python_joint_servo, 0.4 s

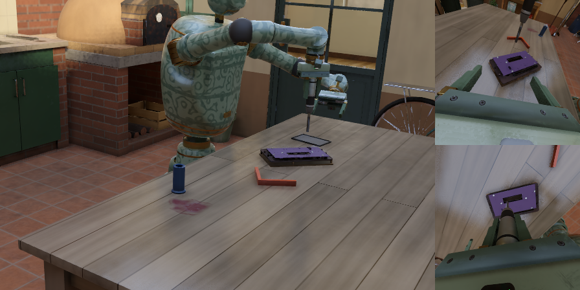R joints 122 15 -110 75 -97 100 -111, 561 -74 268, 1 0 -100, -70 -71 0, 31. L joints 62 50 -61 89 -69 59 -87, 551 139 160, 14 -90 -41, -99 -16 0, 105. Torso joints 274. Base. Camera 1324 -1947 692, -50 81 -30, 84 54 5
right.servo_j([2.132, 0.257, -1.913, 1.310, -1.689, 1.745, -1.939])
right.gripper.move(0.031)
left.servo_j([1.087, 0.867, -1.069, 1.553, -1.207, 1.037, -1.527])
left.gripper.move(0.105)
torso.move(0.274)
base.move(0.000, 0.000, 0.000)

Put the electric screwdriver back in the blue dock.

right.servo_j([2.170, 0.466, -1.915, 1.539, -1.730, 1.742, -1.368])
right.gripper.move(0.021)
